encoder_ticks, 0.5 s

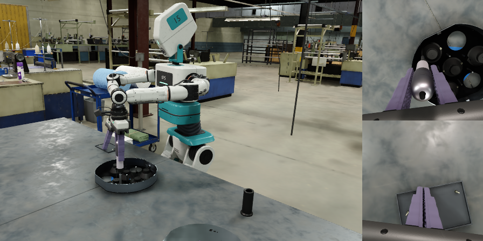R joints 83 27 -110 104 -124 68 -88, 484 -99 778, 35 -2 -94, -6 -100 0, 2. L joints 95 50 -97 65 -86 88 10, 560 407 923, 1 1 -100, -10 -100 -1, 36. Torso joints 351. Base. Camera 932 1531 1409, -49 -83 -27, -86 50 3
2988,2355,794,3234,632,2827,1052,2,3123,2618,945,2790,1070,3049,2159,36,351,0,0,2048

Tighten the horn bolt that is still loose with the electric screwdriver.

2986,2354,793,3231,632,2825,1050,4,3117,2621,947,2786,1076,3042,2152,0,351,0,0,2048
